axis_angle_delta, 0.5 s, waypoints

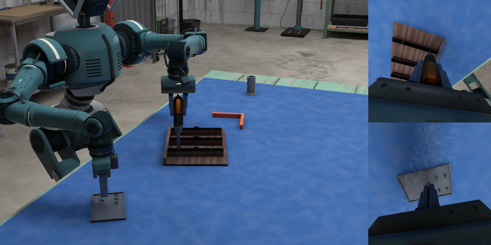R 517 -396 46, 0 0 -100, -72 69 0, 2. L 487 -21 171, -2 0 -100, -76 -65 1, 32. Base. Camera 1478 -1224 747, -58 73 -37, 78 62 -1

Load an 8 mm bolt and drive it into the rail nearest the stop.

right position: -0.1 1.0 0.2; rotation: 0.19 -0.16 0.97 12.6; gripper: 0.0
left position: 0.3 0.2 -0.1; rotation: -0.46 0.89 -0.01 1.0; gripper: 0.0
base: 0.0 0.0 0.0
